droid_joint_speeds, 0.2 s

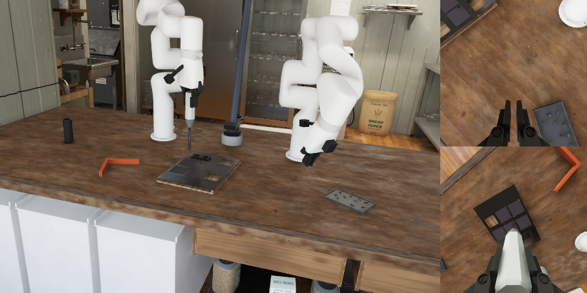R joints 50 -9 -12 116 -2 73 72, 407 -72 291, 0 1 -100, -55 -84 0, 34. L joints -2 6 -12 124 14 72 -157, 439 374 143, -29 -28 -92, -68 73 -1, 9. Camera 1652 373 604, -91 -24 -35, -27 96 5

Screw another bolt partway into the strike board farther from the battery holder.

[0.00, 0.00, 0.00, 0.00, 0.00, 0.00, 0.00, 1.00, -0.14, -0.23, -0.14, 0.48, -0.45, -0.79, -0.39, 0.90]
